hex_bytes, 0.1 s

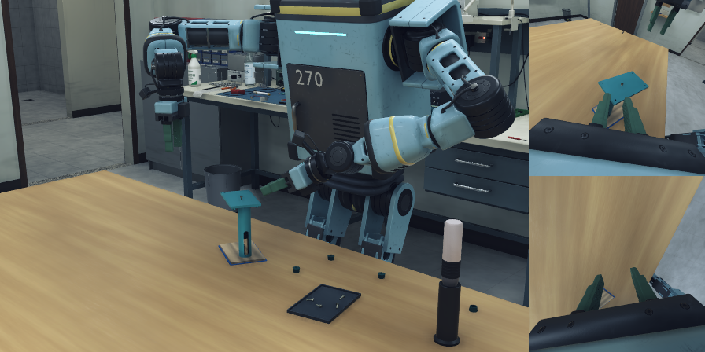R -247 419 1837, 1 100 0, 27 0 96, 48. L 6 466 1577, -79 45 41, 46 -1 89, 23. Base. Camera 650, 0 27 96, 100 1 0

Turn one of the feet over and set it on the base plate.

8008008008008008009017717CE7D18356B07D7C33800800800
